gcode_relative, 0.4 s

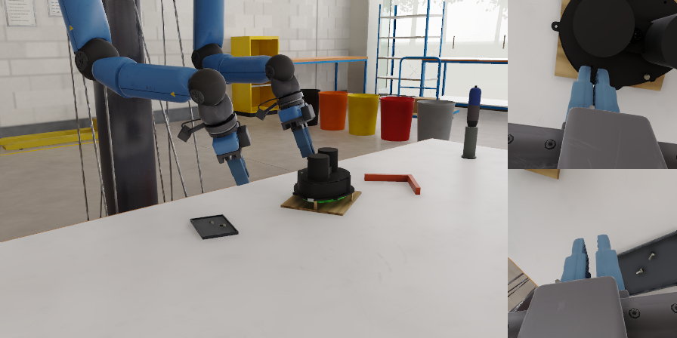R 460 0 102, -6 41 -91, 73 -60 -32, 13. L 418 251 114, 32 15 -94, 41 -91 -1, 6. Base. Camera 1277 -635 389, -75 61 -25, 64 77 -1

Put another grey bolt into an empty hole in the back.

T1 G91 G1 X-4.0 Y-12.2 Z-7.0 A-5.5 B-9.3 C30.0 S12.6
T2 G91 G1 X4.8 Y2.6 Z-11.8 A0.0 B0.0 C0.0 S0.1
